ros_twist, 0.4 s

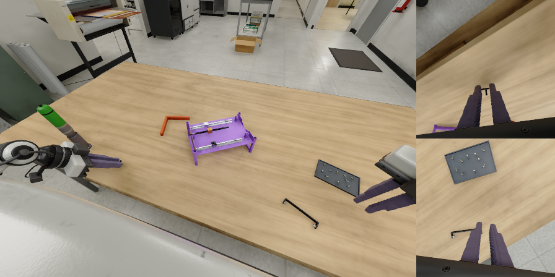R 380 -329 149, 0 0 -100, -67 -74 0, 17. L 314 473 31, 49 -24 -84, 42 91 -1, 18. Base. Head 18 50. Camera 143 24 542, 61 20 -76, 32 -95 0

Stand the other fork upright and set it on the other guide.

right_twist: {linear: {x: 0.000, y: 0.000, z: 0.000}, angular: {x: 0.00, y: 0.00, z: 0.00}}
right_gripper: {position: 0.017}
left_twist: {linear: {x: -0.005, y: 0.000, z: -0.030}, angular: {x: -0.10, y: -0.22, z: 0.01}}
left_gripper: {position: 0.000}
cmd_vel: {linear: {x: 0.000, y: 0.000}, angular: {z: 0.000}}
head: {pan: 0.00, tilt: 0.00}
